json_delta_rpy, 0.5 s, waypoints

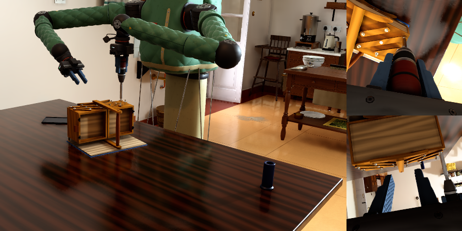R 673 -46 238, 8 83 -56, -99 10 0, 33. L 582 129 306, 0 -1 -100, -100 0 0, 35. Camera 1955 1449 631, -78 -57 -27, -60 80 5

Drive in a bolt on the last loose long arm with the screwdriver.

{"right": {"position": {"x": 0.0, "y": -0.2, "z": 0.0}, "rotation": {"roll": -0.1, "pitch": 0.0, "yaw": 0.0}}, "left": {"position": {"x": -0.5, "y": -0.1, "z": -1.1}, "rotation": {"roll": 0.2, "pitch": 0.0, "yaw": 0.0}, "grip": 0.23}}
